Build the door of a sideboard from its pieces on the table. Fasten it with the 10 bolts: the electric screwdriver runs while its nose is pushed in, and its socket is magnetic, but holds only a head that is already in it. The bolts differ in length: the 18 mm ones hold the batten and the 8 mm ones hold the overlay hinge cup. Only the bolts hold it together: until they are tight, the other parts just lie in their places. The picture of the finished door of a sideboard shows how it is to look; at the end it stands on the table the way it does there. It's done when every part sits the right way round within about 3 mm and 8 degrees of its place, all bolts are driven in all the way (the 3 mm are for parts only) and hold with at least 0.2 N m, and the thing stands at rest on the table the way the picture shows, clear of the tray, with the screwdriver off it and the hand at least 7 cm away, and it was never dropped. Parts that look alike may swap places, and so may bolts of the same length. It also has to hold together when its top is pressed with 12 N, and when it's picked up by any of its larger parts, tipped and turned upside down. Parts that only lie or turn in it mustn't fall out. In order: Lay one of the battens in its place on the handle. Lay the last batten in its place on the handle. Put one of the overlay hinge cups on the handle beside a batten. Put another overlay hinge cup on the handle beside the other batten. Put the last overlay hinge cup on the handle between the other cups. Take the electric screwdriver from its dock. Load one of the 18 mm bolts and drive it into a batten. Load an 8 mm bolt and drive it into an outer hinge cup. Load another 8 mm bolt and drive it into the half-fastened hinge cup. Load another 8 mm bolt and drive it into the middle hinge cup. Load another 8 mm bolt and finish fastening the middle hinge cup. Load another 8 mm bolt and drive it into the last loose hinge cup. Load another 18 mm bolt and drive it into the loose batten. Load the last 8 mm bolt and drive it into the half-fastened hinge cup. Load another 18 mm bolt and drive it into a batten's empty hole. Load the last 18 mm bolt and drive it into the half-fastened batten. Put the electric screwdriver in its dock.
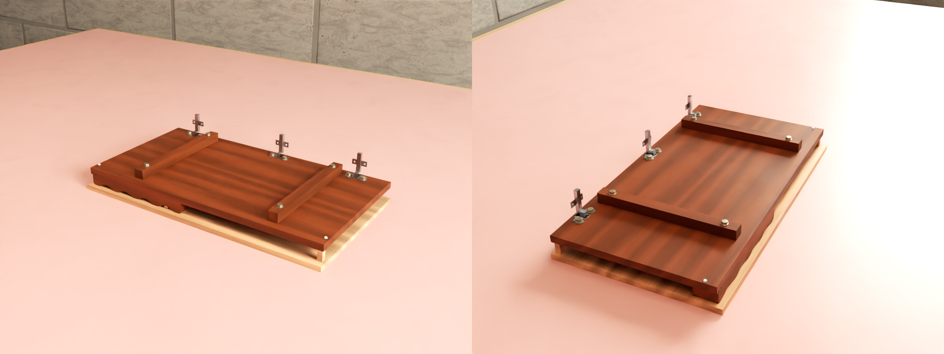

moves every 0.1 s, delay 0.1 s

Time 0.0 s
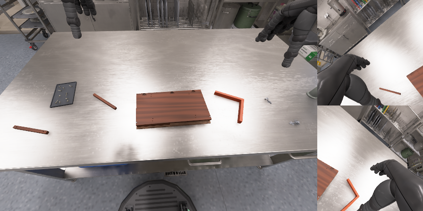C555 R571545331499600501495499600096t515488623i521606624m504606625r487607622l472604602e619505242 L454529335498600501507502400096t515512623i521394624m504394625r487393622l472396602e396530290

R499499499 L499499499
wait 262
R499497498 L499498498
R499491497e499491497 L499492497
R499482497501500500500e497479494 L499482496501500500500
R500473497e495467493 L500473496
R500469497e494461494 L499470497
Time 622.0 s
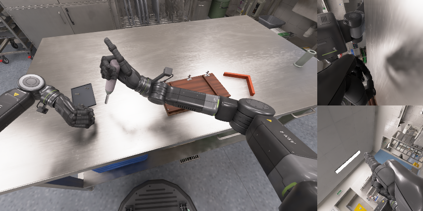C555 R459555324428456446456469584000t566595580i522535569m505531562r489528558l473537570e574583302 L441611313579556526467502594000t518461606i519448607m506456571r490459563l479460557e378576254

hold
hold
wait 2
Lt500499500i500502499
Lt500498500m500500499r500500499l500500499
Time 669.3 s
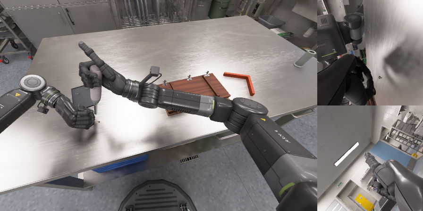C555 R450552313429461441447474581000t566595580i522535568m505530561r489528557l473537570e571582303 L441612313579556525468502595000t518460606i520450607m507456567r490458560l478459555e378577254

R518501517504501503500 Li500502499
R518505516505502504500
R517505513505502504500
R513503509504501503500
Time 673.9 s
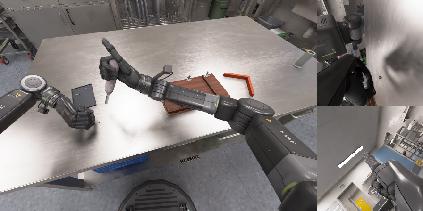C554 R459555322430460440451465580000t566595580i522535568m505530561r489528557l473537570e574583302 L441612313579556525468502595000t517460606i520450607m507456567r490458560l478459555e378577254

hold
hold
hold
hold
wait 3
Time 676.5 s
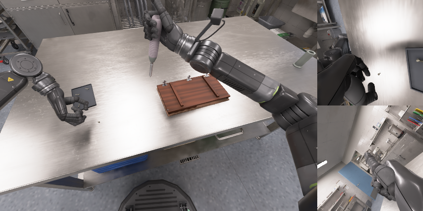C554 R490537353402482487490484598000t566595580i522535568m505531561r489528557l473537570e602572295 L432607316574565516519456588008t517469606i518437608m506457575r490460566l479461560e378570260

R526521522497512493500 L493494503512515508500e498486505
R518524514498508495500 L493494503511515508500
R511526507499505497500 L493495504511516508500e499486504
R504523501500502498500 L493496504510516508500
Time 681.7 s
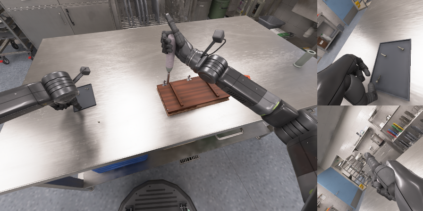C554 R499554362400491503504488599000t566595580i522535568m505531561r489528557l473537570e604581289 L409615333499600503591502459008t517469606i518436608m506457575r490460566l479461560e378559263

hold
hold
hold
hold
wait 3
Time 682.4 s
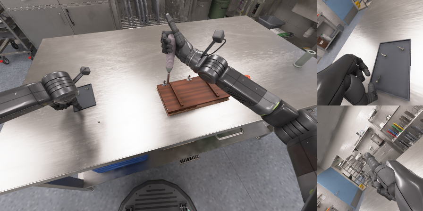C554 R499554362400491503504488599000t566595580i522535568m505531561r489528557l473537570e604581289 L409615333499600503591502459008t517469606i518436608m506457575r490460566l479461560e378559263

hold
hold
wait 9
R500499500
R500500502
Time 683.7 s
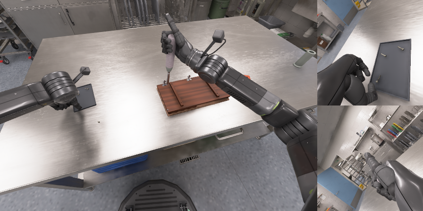C554 R499554362400491503504488599000t566595580i522535568m505531561r489528557l473537570e604581289 L409615333499600503591502459008t517469606i518436608m506457575r490460566l479461560e378559263

R499501503
R498502503i500501495
R498503503
R499503502
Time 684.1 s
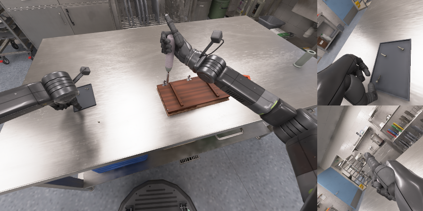C554 R498556364400491503504488599000t566595580i521535568m505531561r489528557l473537570e604581290 L409615333499600503591502459008t517469606i518436608m506457575r490460566l479461560e378559263

R500503500i501502494
R501502499
R501501498
R501501499
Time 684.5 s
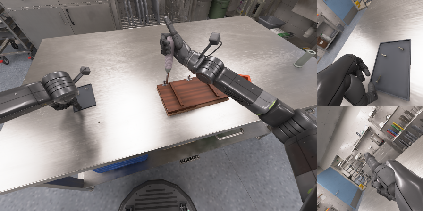C554 R498557364400491503504488599000t566595580i522535567m505531561r489528557l473537570e603581290 L409615333499600503591502459008t517469606i518436608m506457575r490460566l479461560e378559263

R500501499
R500501499
R500500498
R501500498
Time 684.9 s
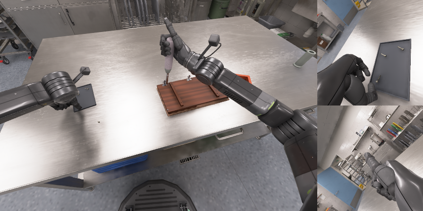C554 R498559364400491503504488599000t566595580i522535567m505531561r489528557l473537570e603582289 L409615333499600503591502459008t517469606i518436608m506457575r490460566l479461560e378559263

R501501499
R501502499
R500498499
hold
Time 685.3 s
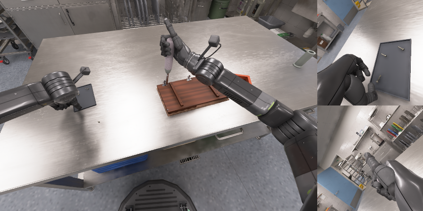C554 R498559364400491503504487599000t566595580i522535567m505531561r489528557l473537570e603582290 L409615333499600503591502459008t517469606i518436608m506457575r490460566l479461560e378559264

hold
hold
hold
hold
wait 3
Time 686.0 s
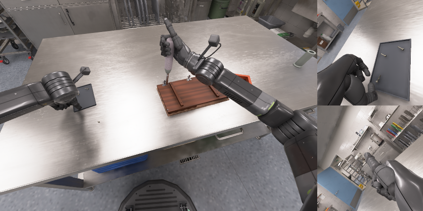C554 R498559364400491503504488599000t566595580i522535567m505530561r489528557l473537570e603582289 L409615333499600503591502459008t517469606i518436608m506457575r490460566l479461560e378559263

hold
hold
hold
hold
R500499498
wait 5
R501498500
hold
hold
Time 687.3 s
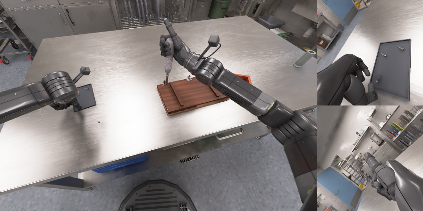C554 R498559364400491503504488599000t566595580i522535567m505530561r489528557l473537570e603582290 L409615333499600503591502459008t517469606i518436608m506457575r490460566l479461560e378559263

hold
R501498498
hold
R500498497
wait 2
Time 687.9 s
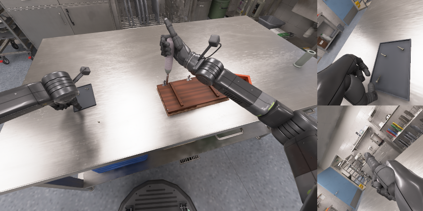C554 R498559364400491503504488599000t566595580i522535567m505530561r489528557l473537570e603582289 L409615333499600503591502459008t517469606i518436608m506457575r490460566l479461560e378559263

hold
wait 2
R501499499
hold
hold
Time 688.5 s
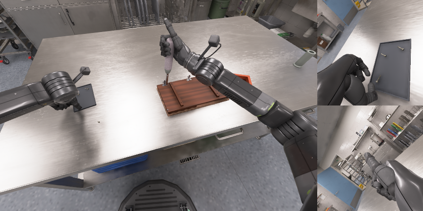C554 R498559364400491503504488599000t566595580i522535567m505530561r489528557l473537570e603582289 L409615333499600503591502459008t517469606i518436608m506457575r490460566l479461560e378559263

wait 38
R500500499
R500502499
R500503499
R500503499
R499503499
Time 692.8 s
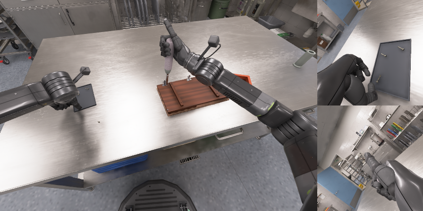C554 R498559364400492503504488599000t566595580i522535567m505530561r489528557l473537570e603582290 L409615333499600503591502459008t517469606i518436608m506457575r490460566l479461560e378559264

R499504500
hold
hold
hold
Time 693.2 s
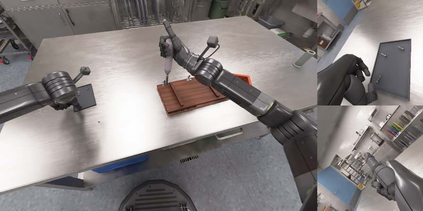C554 R497560364400493503504487599000t566595580i522535567m505530561r489528557l473537570e603582290 L409615333499600503591502459008t517469606i518436608m506457575r490460566l479461560e378559264

R500502499
hold
hold
R501503499 L501499501
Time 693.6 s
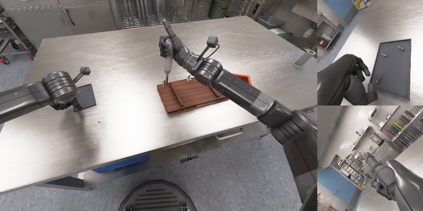C554 R497560364400493503504487599000t566595580i522535567m505530561r489528557l473537570e603582290 L409615333499600503591502459008t517469606i518436608m506457575r490460566l479461560e378559264

L502501503
L503502504
R501504500 L503502504
L503502504
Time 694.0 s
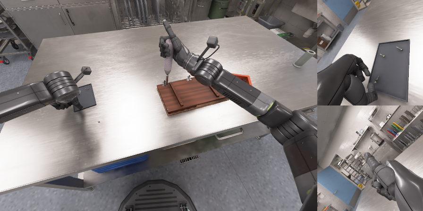C554 R497560364400493503504487599000t566595580i522535567m505530561r489528557l473537570e603582290 L410616334499600503591502459008t517469606i518436608m506457575r490460566l479461560e379559265

L502503503
L502504502
L501505502
R500504499 L501505501
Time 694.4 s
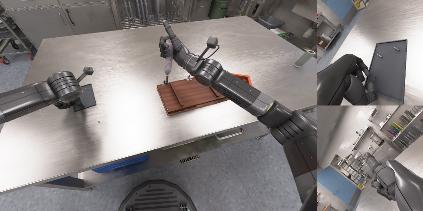C554 R497560364400493503504487599000t566595580i522535567m505530561r489528557l473537570e603582290 L410617336499600503591502459008t517469606i518436608m506457575r490460566l479461560e379560266

L500504500
L500502499
R501503500 L500502499
R501504500 L501503499
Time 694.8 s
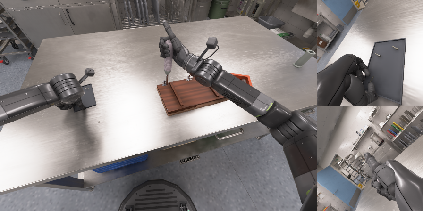C554 R497560364400493503504487599000t566595580i522535567m505530561r489528557l473537570e603583290 L410619336499600503591502459008t517469606i518437607m506457575r490460566l479461560e380561266

L500499500
hold
Li500501501
L501499499
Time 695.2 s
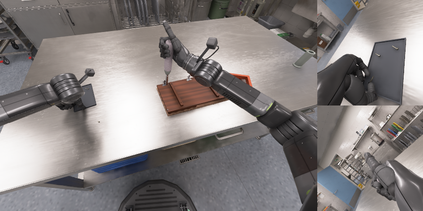C555 R494562364400493504505487599000t566595580i522535567m505530561r489528557l473537570e598584288 L406621338499600503590502457008t517469606i518437607m506457575r490460566l479461560e374562268

hold
Lt500496500i500504500
Li500506500
R501504500 L500500499t500496500
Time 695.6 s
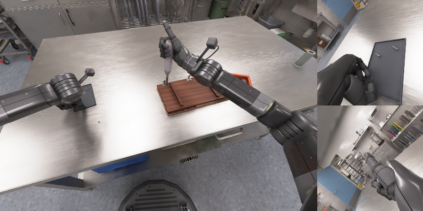C554 R497561364400493503504487599000t566595580i522535567m505530561r489528557l473537570e603583290 L410619336499600503591502459005t517468606i518438608m506457575r490460566l479461560e380561267

Lt500497500i501506499
Li501506499
Lt500498500i501505500
R500504499 Lt500498500i500505500
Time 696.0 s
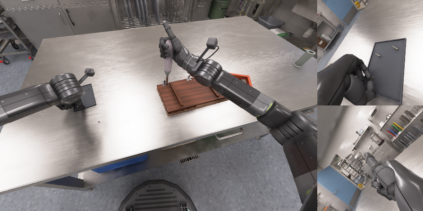C554 R497561364400493503504487599000t566595580i522535567m505530561r489528557l473537570e603583290 L410619336499600503591502459000t517464606i519445608m506457575r490460566l479461560e380561266

Rr499503495 Lt500497500i500503500
Ri500502495l500500496
Lt500496500
R501504500 Lt500500499i500502499m500500499r500500499l500500499
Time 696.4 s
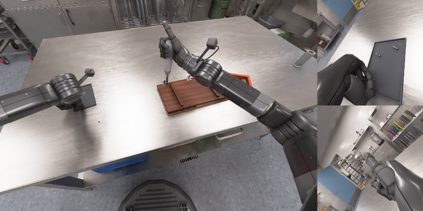C554 R497561364400493502503487599000t566595580i522535567m505531560r489528557l473537570e603583290 L410619336499600503591502459000t517462607i519448608m506457575r490460566l479461560e380561266

R501505500 L501500500m500500498r500500498l500500498
Lm500500497
Lt500499500r500500498l500500498
hold
